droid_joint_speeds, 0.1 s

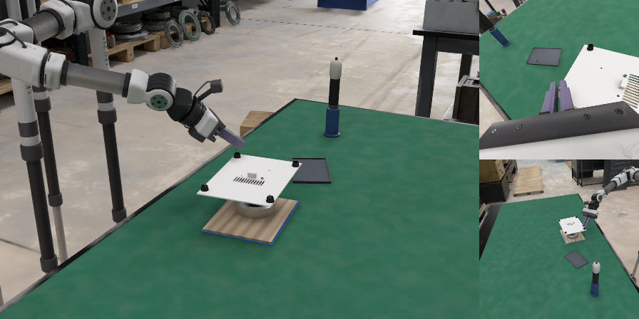R joints 90 87 -108 121 -81 27 -27, 705 -75 134, 55 55 -63, 71 -70 0, 6. Torso joints 679. Base. Camera 1332 -1239 670, -43 81 -40, 88 47 -1

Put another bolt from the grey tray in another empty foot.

[-0.01, -0.01, -0.04, -0.01, -0.04, -0.05, 0.05, 0.96, 0.000, 0.000, 0.000, 0.00]
